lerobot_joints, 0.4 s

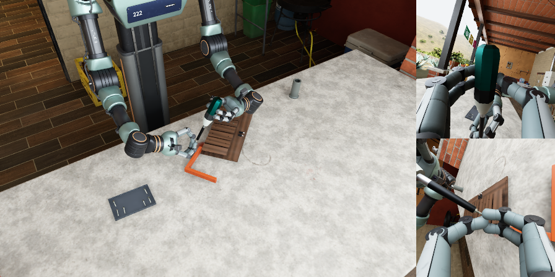R joints 17 6 66 73 -84 53, 522 -76 108, 9 91 -40, 48 -39 -78, 0, tips 0 -5 128, 12 3 130, -12 3 130. L joints 20 -4 56 111 -83 -5, 549 -12 259, 19 -90 38, -97 -10 22, 27, tips 0 23 145, 12 -21 147, -12 -21 146. Torso joints 781. Base. Camera 1252 -496 964, -59 39 -70, 55 84 0
{"right_j1.pos": 16.7, "right_j2.pos": 6.2, "right_j3.pos": 65.8, "right_j4.pos": 72.9, "right_j5.pos": -84.3, "right_j6.pos": 53.2, "right_grip.pos": 0, "right_thumb_x.pos": 0.0, "right_thumb_y.pos": -4.8, "right_thumb_z.pos": 128.4, "right_index_x.pos": 11.5, "right_index_y.pos": 3.4, "right_index_z.pos": 129.8, "right_middle_x.pos": -11.5, "right_middle_y.pos": 3.0, "right_middle_z.pos": 130.1, "left_j1.pos": 19.6, "left_j2.pos": -4.1, "left_j3.pos": 55.7, "left_j4.pos": 111.4, "left_j5.pos": -83.1, "left_j6.pos": -5.1, "left_grip.pos": 21, "left_thumb_x.pos": 0.0, "left_thumb_y.pos": 22.7, "left_thumb_z.pos": 144.8, "left_index_x.pos": 11.5, "left_index_y.pos": -20.8, "left_index_z.pos": 146.6, "left_middle_x.pos": -11.5, "left_middle_y.pos": -21.5, "left_middle_z.pos": 146.0, "t1.pos": 780.8, "forward.pos": 0.0, "left.pos": 0.0, "turn_left.pos": 0.0}

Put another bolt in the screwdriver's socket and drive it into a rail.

{"right_j1.pos": 16.6, "right_j2.pos": 6.1, "right_j3.pos": 66.2, "right_j4.pos": 72.8, "right_j5.pos": -84.3, "right_j6.pos": 53.5, "right_grip.pos": 0, "right_thumb_x.pos": 0.0, "right_thumb_y.pos": -2.2, "right_thumb_z.pos": 126.3, "right_index_x.pos": 11.5, "right_index_y.pos": 0.8, "right_index_z.pos": 128.6, "right_middle_x.pos": -11.5, "right_middle_y.pos": 0.4, "right_middle_z.pos": 128.8, "left_j1.pos": 19.6, "left_j2.pos": -4.2, "left_j3.pos": 55.8, "left_j4.pos": 111.5, "left_j5.pos": -83.1, "left_j6.pos": -5.0, "left_grip.pos": 10, "left_thumb_x.pos": 0.0, "left_thumb_y.pos": -3.3, "left_thumb_z.pos": 133.7, "left_index_x.pos": 11.5, "left_index_y.pos": 1.6, "left_index_z.pos": 137.9, "left_middle_x.pos": -11.5, "left_middle_y.pos": -0.1, "left_middle_z.pos": 137.6, "t1.pos": 780.9, "forward.pos": 0.0, "left.pos": 0.0, "turn_left.pos": 0.0}
